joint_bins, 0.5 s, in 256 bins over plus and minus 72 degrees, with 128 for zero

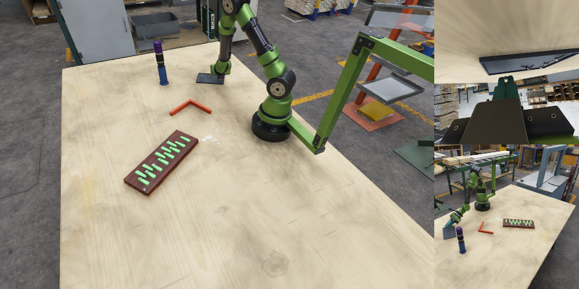R joints 52 36 -22 131 -153 40 -9, 40 -457 797, -24 -77 -59, 95 -30 0, 6. Camera 520 583 1430, -29 -63 -72, -91 41 1

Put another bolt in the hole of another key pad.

93 105 112 132 196 101 78 0
